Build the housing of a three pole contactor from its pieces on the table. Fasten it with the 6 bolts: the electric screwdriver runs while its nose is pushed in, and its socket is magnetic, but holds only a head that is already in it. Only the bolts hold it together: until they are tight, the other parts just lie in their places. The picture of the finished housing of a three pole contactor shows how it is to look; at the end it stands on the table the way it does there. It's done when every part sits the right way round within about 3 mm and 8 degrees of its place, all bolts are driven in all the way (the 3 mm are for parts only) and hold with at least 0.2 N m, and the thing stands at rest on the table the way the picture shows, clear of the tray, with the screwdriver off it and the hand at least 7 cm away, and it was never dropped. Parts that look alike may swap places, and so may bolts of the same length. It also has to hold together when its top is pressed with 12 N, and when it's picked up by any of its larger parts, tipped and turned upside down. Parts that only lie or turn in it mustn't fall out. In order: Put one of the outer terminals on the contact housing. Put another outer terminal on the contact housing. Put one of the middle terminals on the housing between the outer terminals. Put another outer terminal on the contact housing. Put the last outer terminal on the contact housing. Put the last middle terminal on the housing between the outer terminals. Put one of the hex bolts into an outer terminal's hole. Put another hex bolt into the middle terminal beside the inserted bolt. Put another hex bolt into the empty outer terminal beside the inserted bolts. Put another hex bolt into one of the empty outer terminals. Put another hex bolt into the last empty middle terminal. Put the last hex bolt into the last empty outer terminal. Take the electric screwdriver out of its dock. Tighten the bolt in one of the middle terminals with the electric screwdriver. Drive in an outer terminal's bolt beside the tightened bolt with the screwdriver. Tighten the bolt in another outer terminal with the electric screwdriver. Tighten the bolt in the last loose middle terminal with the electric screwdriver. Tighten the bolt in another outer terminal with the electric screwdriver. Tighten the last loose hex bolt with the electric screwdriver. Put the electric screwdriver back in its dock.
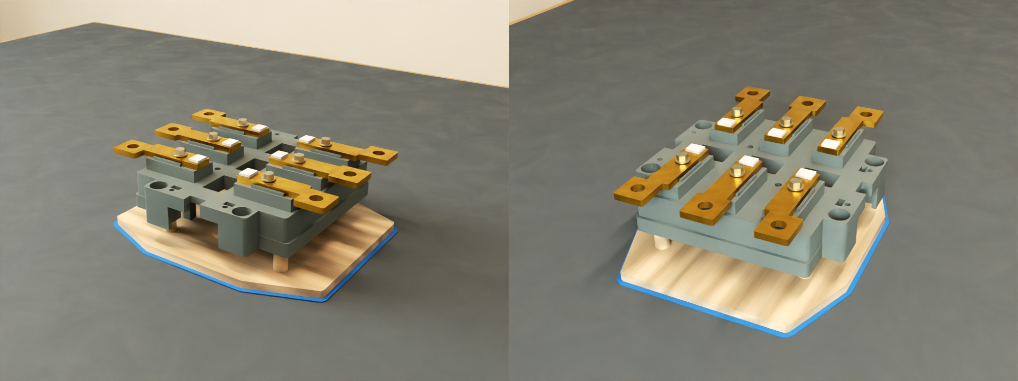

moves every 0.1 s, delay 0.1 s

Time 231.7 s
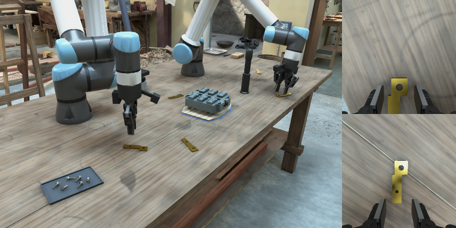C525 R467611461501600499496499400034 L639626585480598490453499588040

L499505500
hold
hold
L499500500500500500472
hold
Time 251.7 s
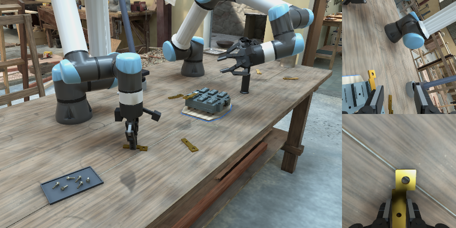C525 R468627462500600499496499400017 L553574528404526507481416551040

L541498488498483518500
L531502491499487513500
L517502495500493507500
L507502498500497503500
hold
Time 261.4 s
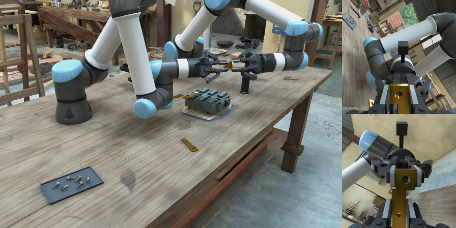C525 R555576530598499519510586450035 L561573521402500478489413549023

hold
hold
R498500499
R493500497
R486499494500501502500 L502499500500501499500
R481498488500503505500 L503499501500503498500
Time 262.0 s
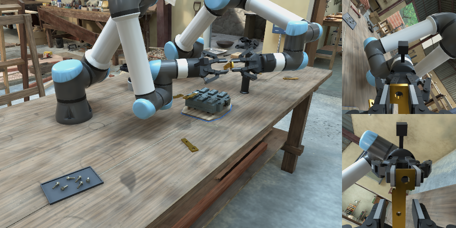C525 R553577529598499518510586450034 L561573521402501478489413549023

R478497477500507510500 L499500500501508495500
R478498466500510516500 L492503499502513490500
R477501458499512522500 L484506498503519484500
R477506454499512526500 L480510498503522480500
R476510453499512528500 L478514497503522476500
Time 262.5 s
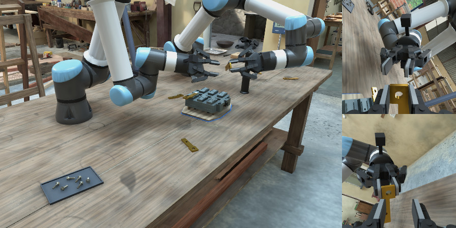C525 R541576513597525503479585451034 L558575521402519501485414549023

R476514454498511530500 L479517496503519473500
R476519456498509531500 L480518496502516470500
R476522458499507532500 L482519496500512469500
R477524459499505533500 L483520495498509467500
R478525460499503533500 L484521495496505467500
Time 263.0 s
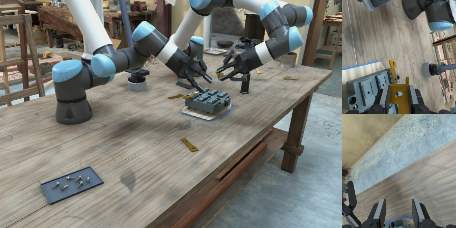C525 R529586489570571490433560457034 L547585520428562530460427555023

R478528462501501533500 L485521496493502466500
R479531465502499532500 L487522496491499466500
R481535469503497532500 L488522496488496467500
R485535476503496529500 L491522497486494471500
R490531483503497523500 L493522498485494475500
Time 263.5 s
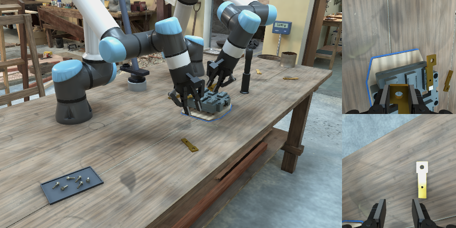C525 R518603470521598495411516457034 L540597517475595518428469562023

R495523489503498516500 L495522499487494480500
R499512494502498509500 L496518500491495487500
R500504497 L498513501495498494500
R501501499499500501500 L499508501
L500504500
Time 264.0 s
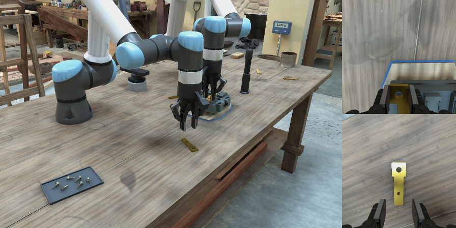C525 R515612466501600499411501454034 L539607517499600500419499559023

hold
hold
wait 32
L500501500500499499500
L500503501
L500504501500500499500
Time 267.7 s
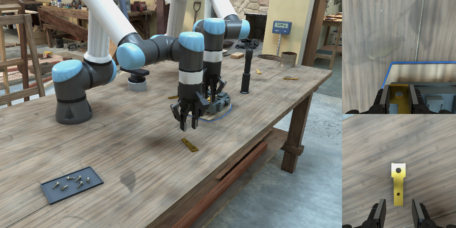C525 R515612466501600499411500454034 L539608517499600500419499559023

L500504501499500499500
L500504501
L500504500500500499500
L500503500
L500502500
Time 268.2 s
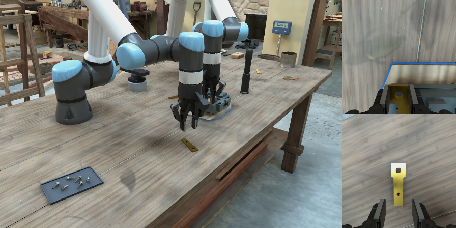C525 R515612466501600499411500454034 L539610517501600500419501559023

hold
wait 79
L500501500500500500515
R500505500 L500501500500500500511
R500511500 L500500500
R499521501 L500497500
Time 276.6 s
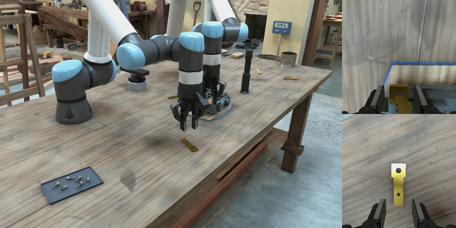C525 R516613466501600499411500454034 L539611517501600500419501559035

R499527501 L500494500
R499527501 L500486500501501501500
R499522501 L501478500502502503508
R500514500 L503474501507504509500
R501509500 L505474503513506516500
